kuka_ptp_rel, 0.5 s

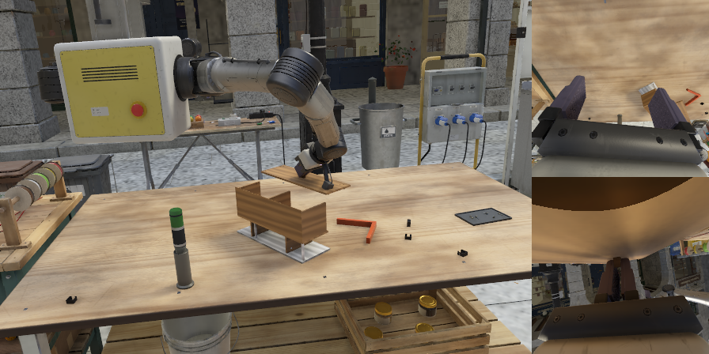R joints 84 139 -128 122 -40 44 -106, 110 -481 222, 55 55 -63, -70 71 1, 7. L joints 85 6 -72 98 87 -108 90, 443 -62 428, 0 0 -100, 0 -100 0, 94. Torso joints 429. Base. Camera -1218 -575 629, 94 15 -30, 14 -99 -6

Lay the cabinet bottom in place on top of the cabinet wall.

R: PTP_REL {A1 -11.97, A2 -1.29, A3 -7.39, A4 8.44, A5 10.10, A6 -11.12, A7 -19.45}
R: GRIP(0.0)
L: PTP_REL {A1 1.39, A2 -0.01, A3 -0.06, A4 -0.43, A5 1.30, A6 0.09, A7 0.03}
SET_torso({t1 -9.1})
